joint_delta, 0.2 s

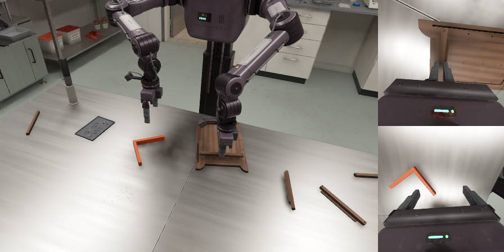R joints 80 26 -90 79 -83 -8 42, 525 -121 871, 0 -1 -100, -98 -18 0, 110. L joints 89 22 -124 63 -58 15 -116, 581 198 802, -2 -1 -100, -95 -31 2, 11. Torso joints 740. Base. Camera 1338 304 1490, -76 -24 -60, -33 94 4

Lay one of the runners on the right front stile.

R500501500500501502496500 L500502500503500499501489
